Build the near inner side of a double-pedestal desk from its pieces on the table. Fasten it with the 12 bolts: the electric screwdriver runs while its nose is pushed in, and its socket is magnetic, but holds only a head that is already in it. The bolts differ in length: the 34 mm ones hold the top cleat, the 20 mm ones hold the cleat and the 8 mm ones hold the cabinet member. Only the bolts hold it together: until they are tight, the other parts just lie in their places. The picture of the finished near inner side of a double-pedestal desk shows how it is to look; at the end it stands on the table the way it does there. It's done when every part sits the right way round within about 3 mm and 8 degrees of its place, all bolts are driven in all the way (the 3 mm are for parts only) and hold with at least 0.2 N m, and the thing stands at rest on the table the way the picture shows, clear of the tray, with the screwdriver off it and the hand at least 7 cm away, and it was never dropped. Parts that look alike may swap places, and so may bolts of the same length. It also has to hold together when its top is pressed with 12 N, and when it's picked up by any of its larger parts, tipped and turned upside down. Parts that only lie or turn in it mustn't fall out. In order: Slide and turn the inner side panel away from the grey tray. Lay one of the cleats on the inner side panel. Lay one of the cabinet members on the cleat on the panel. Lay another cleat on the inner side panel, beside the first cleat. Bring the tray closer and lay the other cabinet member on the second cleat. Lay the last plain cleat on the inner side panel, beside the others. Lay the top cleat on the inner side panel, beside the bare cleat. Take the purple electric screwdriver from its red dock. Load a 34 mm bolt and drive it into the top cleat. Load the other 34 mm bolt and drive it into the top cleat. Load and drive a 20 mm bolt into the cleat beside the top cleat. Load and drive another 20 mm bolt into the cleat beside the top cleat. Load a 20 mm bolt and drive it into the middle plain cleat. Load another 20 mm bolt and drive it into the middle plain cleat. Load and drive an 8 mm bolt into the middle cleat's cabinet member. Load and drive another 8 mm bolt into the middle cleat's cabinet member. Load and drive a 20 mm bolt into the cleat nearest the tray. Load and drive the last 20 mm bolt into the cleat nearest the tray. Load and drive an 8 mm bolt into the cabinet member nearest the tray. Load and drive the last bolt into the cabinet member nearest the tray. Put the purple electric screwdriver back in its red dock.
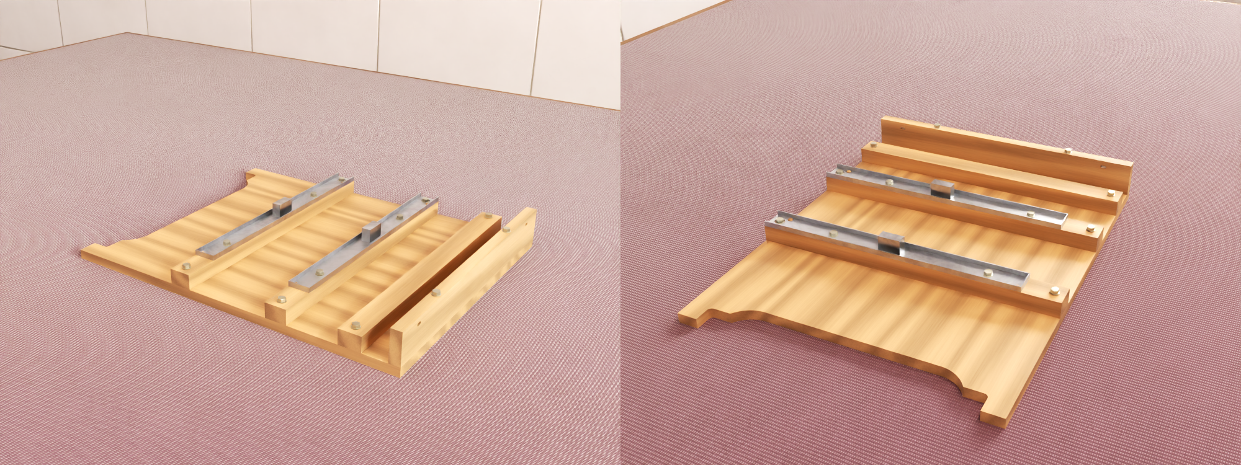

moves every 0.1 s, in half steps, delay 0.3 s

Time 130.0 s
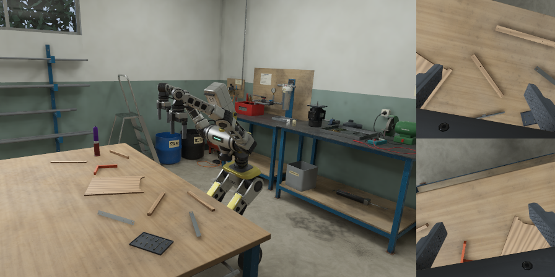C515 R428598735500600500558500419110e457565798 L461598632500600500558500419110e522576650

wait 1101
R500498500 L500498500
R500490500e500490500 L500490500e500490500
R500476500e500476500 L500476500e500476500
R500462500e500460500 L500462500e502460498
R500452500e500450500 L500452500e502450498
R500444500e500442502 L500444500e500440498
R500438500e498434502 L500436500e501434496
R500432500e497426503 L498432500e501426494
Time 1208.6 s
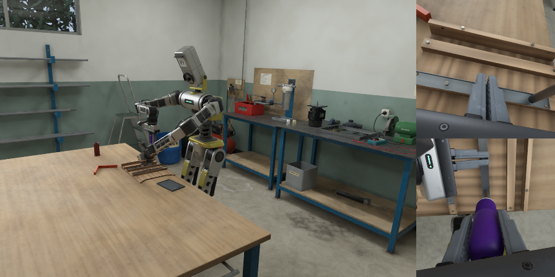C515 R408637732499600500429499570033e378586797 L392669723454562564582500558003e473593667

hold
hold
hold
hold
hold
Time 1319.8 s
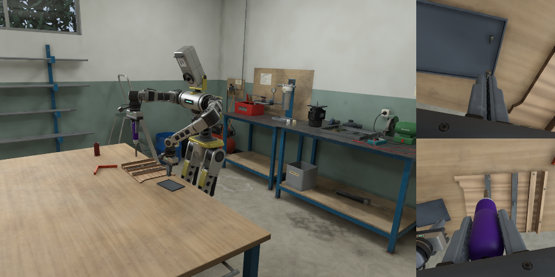C515 R393608690499600500429499570033e397560762 L442668675489599510437485576001e506575651

R539500511 L468472534517556553500
R537502510 L466476531514552554500
R534502512 L466480531512548558500
R532502511 L467480529507544559500
R534502512 L469482530504540562500
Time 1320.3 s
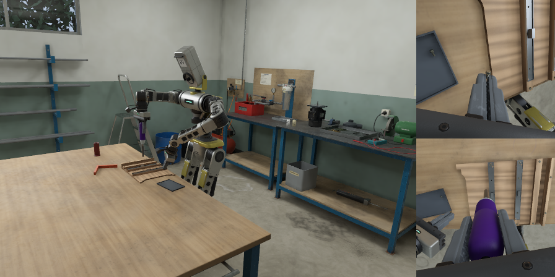C515 R403609693499600500429499570033e394561765 L434660683460583539493455589001e517578651

R534504512 L468486532502536566500
R534504512 L468490534499534567500
R532502511 L468494532497530569500
R533500509 L471498528497526569500
R529500509 L478502524497518561500
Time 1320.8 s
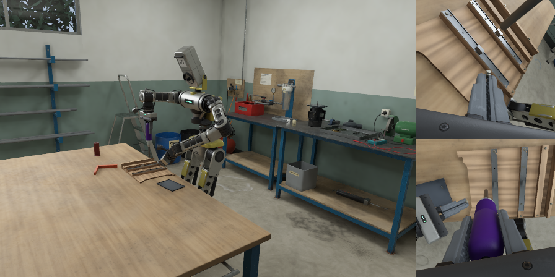C515 R412610696499600500429499570033e393562766 L425656691439551560548464580001e522594655

R523502507 L483504519497512549500
R515500505 L487504513498508534500
R510500502 L492502510497506522500
R506498501 L497500505497502512500
hold
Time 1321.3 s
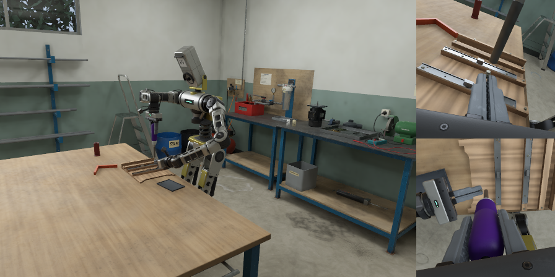C515 R418611698499600500429499570033e393562766 L419656697431520570570496571001e521611664

hold
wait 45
R500498498
R499502494
R498504491
R500504492
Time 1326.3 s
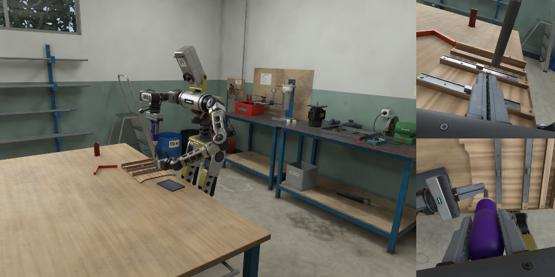C515 R419611698499600500429499570033e393562765 L418656697431517570571500570001e520613665

R499502494
R500502498
R500502500
R502502502
R500502502
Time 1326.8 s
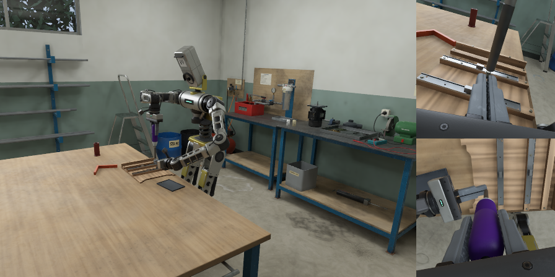C515 R419612696499600500429499570033e394563764 L419656697431517570571500570001e520613665

R500504500
R500504500
R502506500
R500506500
R500508500
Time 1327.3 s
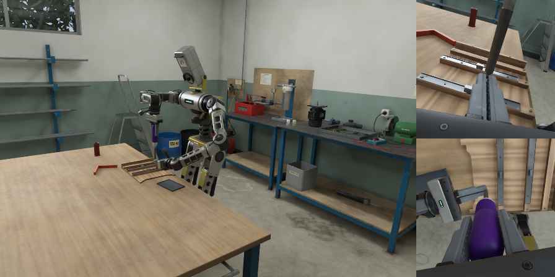C515 R419613696499600500429499570033e394563764 L419656697431518570571500570001e520613665

R500508500
R502510500
hold
R502508500
hold
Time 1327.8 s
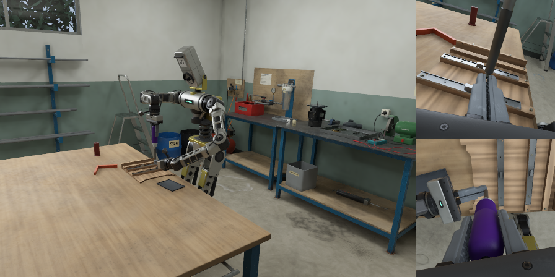C515 R419614696499600500429499570033e394564764 L419656697431518570571500570001e520613665

R500502500
R500498500
R500494500
R502494500
R502496500
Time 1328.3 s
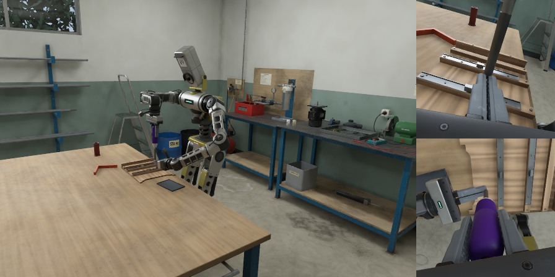C515 R419615696499600500429499570033e394564764 L419656697431518570571500570001e520613665

hold
hold
hold
hold
hold
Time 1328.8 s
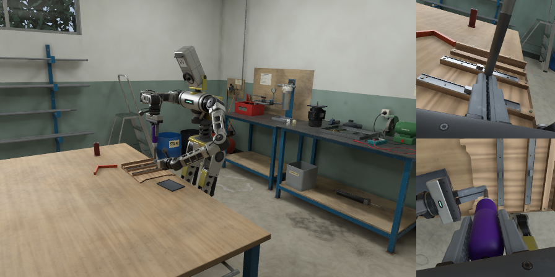C515 R419614696498600500429499570033e394563764 L418656697431517570571500570001e520613665

L500500500
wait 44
L500500500500500500514
L500500500500500500505
hold
R500498500 L500500502500500500506
hold
hold
L500500500500500500504
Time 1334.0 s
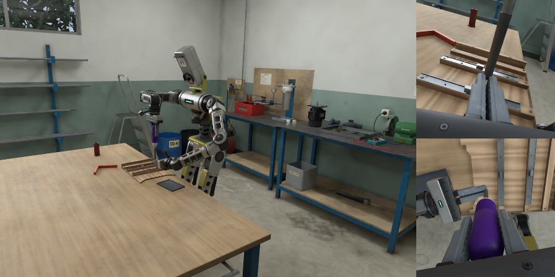C515 R419614696499600500429499570033e394563764 L418656697431517570571500570003e520613665

L502500498
L505500495
L508498492
R498498500 L511498488
R492502498 L513498489500502500500
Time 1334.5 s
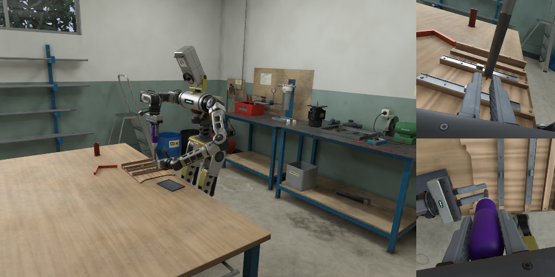C515 R419614696499600500429499570033e394563764 L419656697431517570571500570012e520613665

R484506498 L511498488498502498503
R473512500 L501500496495502495500
R463518500 L491506504490504492494
R449526497 L477512513483508486500
R442532495 L465514519480510481500
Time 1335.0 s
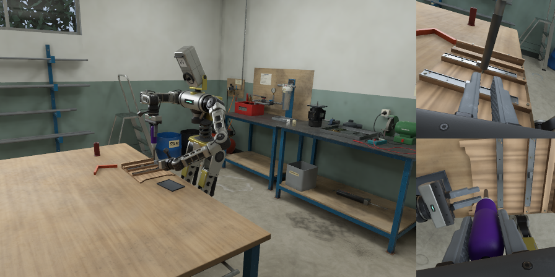C515 R416616696499600500429499570033e394564765 L421655694432520571572500569015e522611664

R439536497 L457520525474510478500
R445534498 L455526529471510475500
R457530499 L457524527470510477500
R469528499 L465522521476510480500
R482522500 L474520515483508486503
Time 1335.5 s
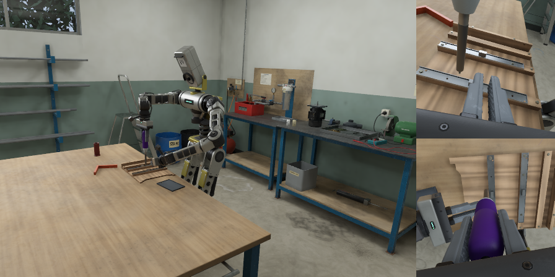C515 R401624695499600500429500570033e392569767 L412660700444545570578500563009e509606660

R491516502 L483520511488504489503
R496508501 L490520506493502494495
R500504500 L498518502
L502516500498500500500
L502512500
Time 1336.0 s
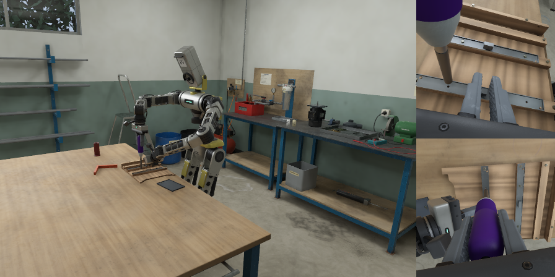C515 R396630695499600500429499570033e391572768 L405666704454561565581499558003e496602661

L502508502
L500506500
hold
hold
hold
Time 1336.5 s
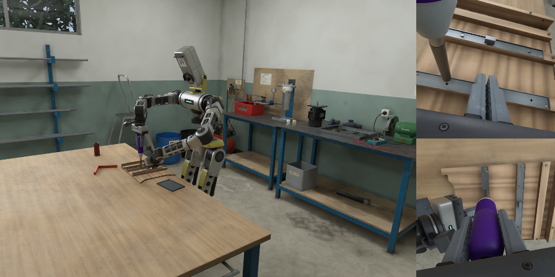C515 R396631695499600500429499570033e391572768 L406669704455562564581500558003e496604661

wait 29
R498500500
R498504500
R498508500
R500508500
R500506500
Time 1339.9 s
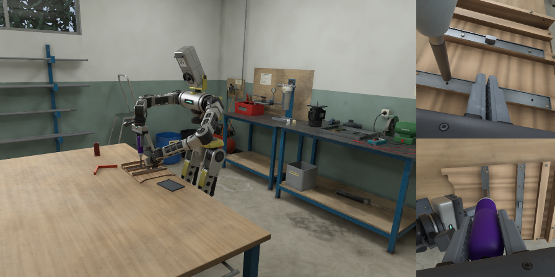C515 R396631695499600500429499570033e391572767 L406669704455562564581500558003e495604661

R500504500
R498502500
R500502500
hold
R500502500
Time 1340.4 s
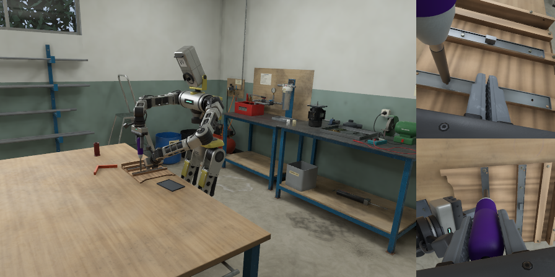C515 R396633695499600500429499570033e392573767 L406669704455562564581499558003e495604661

R500502500
R500502500
R500498500
R500498500
hold
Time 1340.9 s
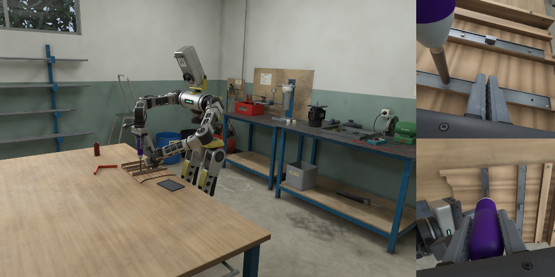C515 R396634695499600500429499570033e392574767 L406669704455562564581500558003e495604661

hold
hold
hold
hold
hold
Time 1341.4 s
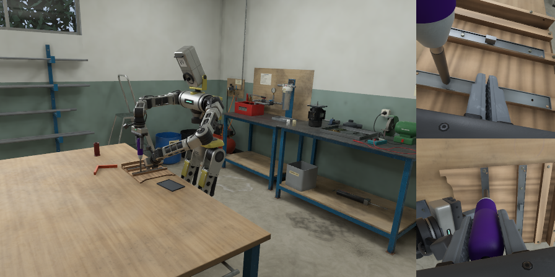C515 R396634695499600500429499570033e392574767 L406669704455562564581499558003e495604661

hold
R500500500
R500504500
R500510500
R500512500
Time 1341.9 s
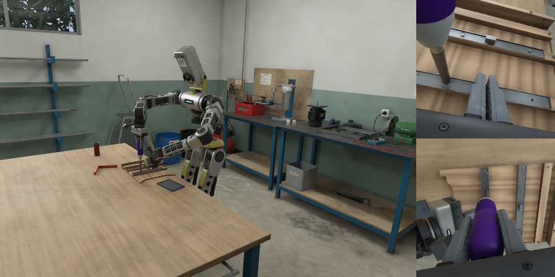C515 R396634695499600500429499570033e392574767 L406669704455562564581500558003e495604661

R500512500
R500512500
R500508500
R500510500
R500512500
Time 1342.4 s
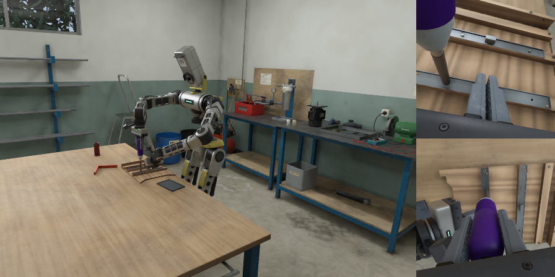C515 R396635695499600500429500570033e392574767 L406669704455562564581500558003e496604661

R500512500
R500512500
hold
hold
hold
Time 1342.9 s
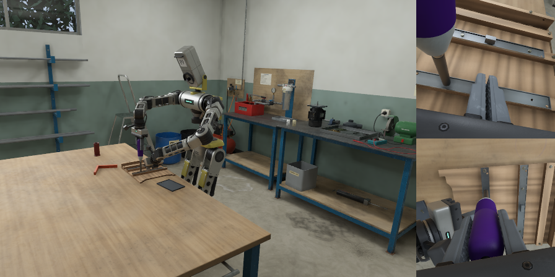C515 R396636695499600500429499570033e392575767 L406669704455562564581500558003e495604661

hold
hold
hold
hold
hold
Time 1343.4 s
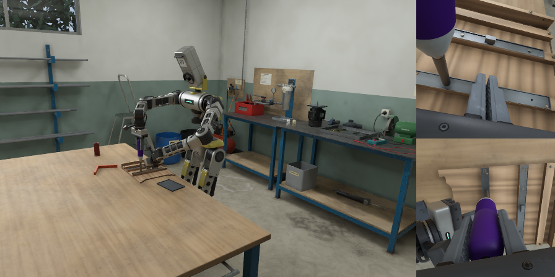C515 R396636695499600500429499570033e392575767 L406669704455562564581500558003e495604661

R500510500
R500514500
hold
R500514500
hold
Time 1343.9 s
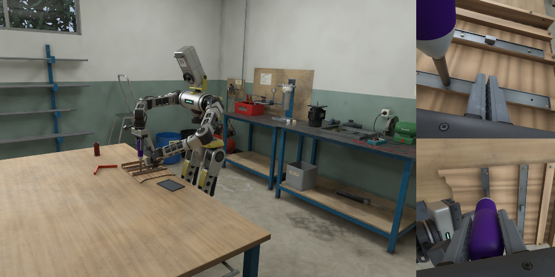C515 R396636695499600500429499570033e392575767 L406669704455562564581500558003e495604661

R498516500
hold
hold
hold
R500514502
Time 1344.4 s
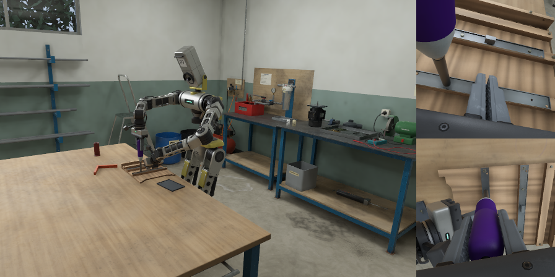C515 R396637695499600500429499570033e392575767 L406669704454562564581500558003e495604661

hold
hold
R500516500
hold
hold
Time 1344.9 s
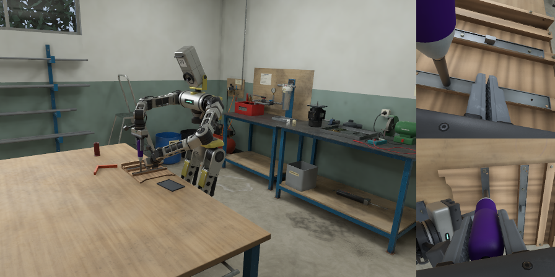C515 R396637695499600500429500570033e392575767 L406669704455562564581500558003e495604661

hold
hold
hold
R498514500
hold
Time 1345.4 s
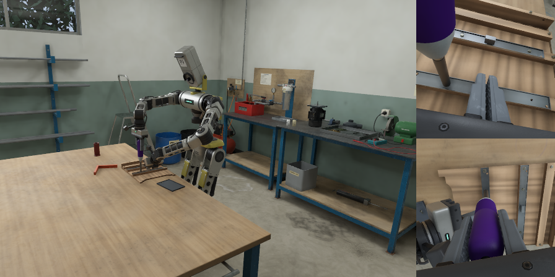C515 R396637695499600500429499570033e392575767 L406669704455562564581500558003e495604661

hold
R500516500
hold
R500514500
hold
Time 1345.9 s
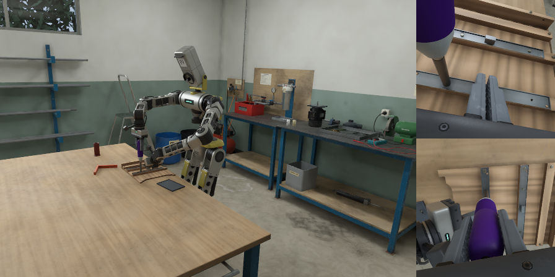C515 R396637695499600500429500570033e392575767 L406669704455562564581500558003e495604661

hold
hold
hold
R500516502
hold
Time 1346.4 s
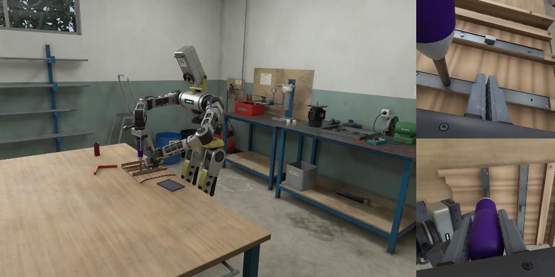C515 R396637695499600500429499570033e392575767 L406669704455562564581500558003e495604661

hold
R498514500
hold
R500516500
hold
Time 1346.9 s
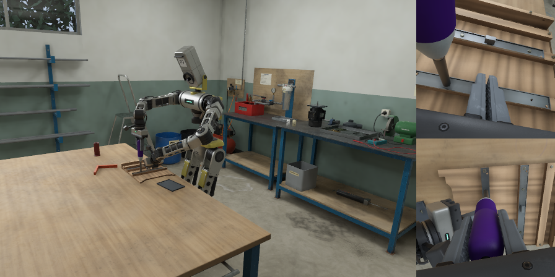C515 R396637695499600500429500570033e392575767 L406669704455562564581500558003e496604661

hold
hold
hold
hold
hold
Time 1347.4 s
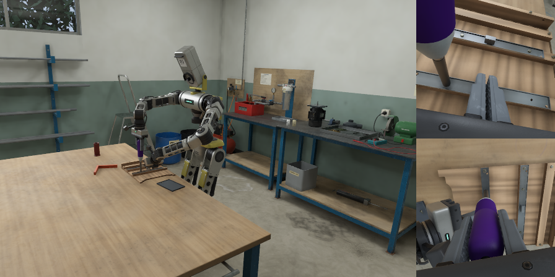C515 R396637695499600500429499570033e392575767 L406669704455562564581500558003e495604661

hold
hold
hold
hold
hold
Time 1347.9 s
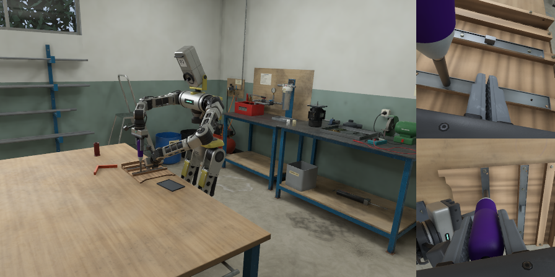C515 R396637695499600500429499570033e392575767 L406669704455562564581500558003e495604661

hold
hold
hold
hold
hold
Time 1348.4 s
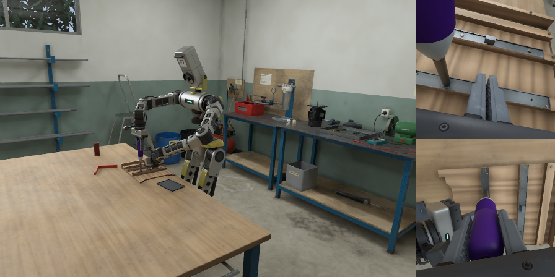C515 R396637695499600500429499570033e392575767 L406669704455562564581500558003e495604661

hold
hold
hold
hold
hold
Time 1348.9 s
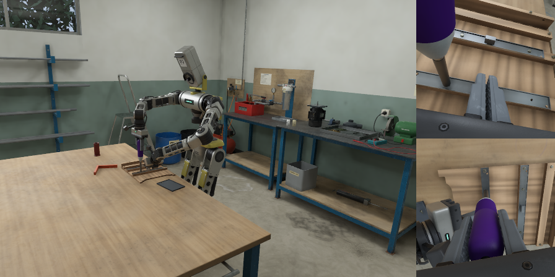C515 R396637695499600500429499570033e392575767 L406669704455562564581500558003e495604661

hold
hold
hold
hold
hold
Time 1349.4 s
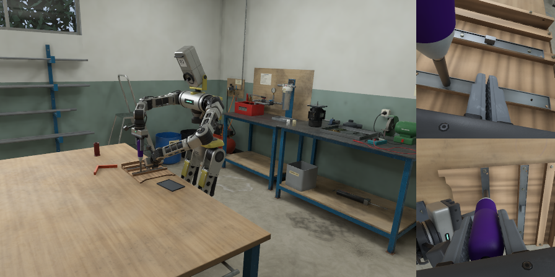C515 R396637695499600500429499570033e392575767 L406669704455562564581500558003e495604661

hold
hold
hold
hold
hold
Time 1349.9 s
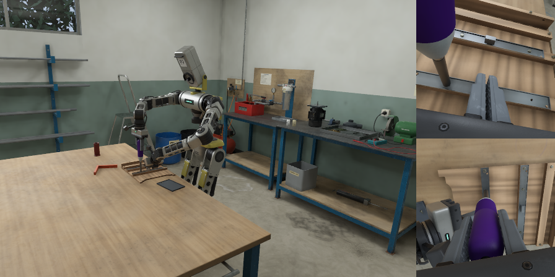C515 R396637695499600500429499570033e392575767 L406669704455562564581500558003e495604661

hold
hold
hold
hold
hold
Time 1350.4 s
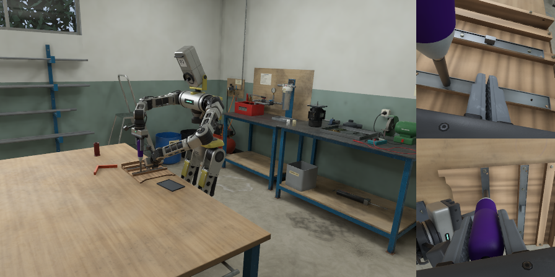C515 R396637695499600500429499570033e392575767 L406669704455562564581500558003e495604661

hold
R498516500 L498504498
R498514500 L498506498
R498512500 L500508500
R498508500 L500506500
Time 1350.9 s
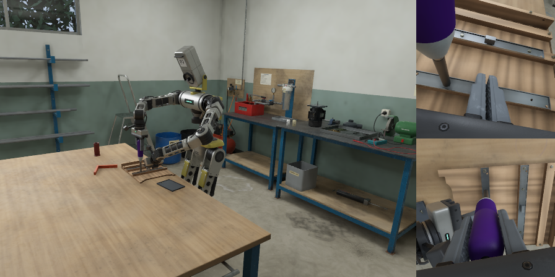C515 R396637695499600500429499570033e392575767 L406669704455562564581500558003e495604661

R498502500
R498498500
R498494502
R498492502
R498488500
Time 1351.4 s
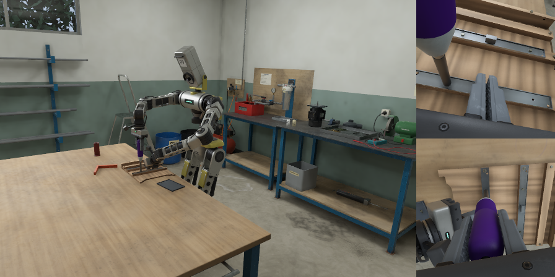C515 R396636695499600500429500570033e392575767 L406669704454562564581500558003e495604662

R498480500
R500470500
R502466500 L502504500
R500458498 L502500500
R500450498 L506486493497500497500
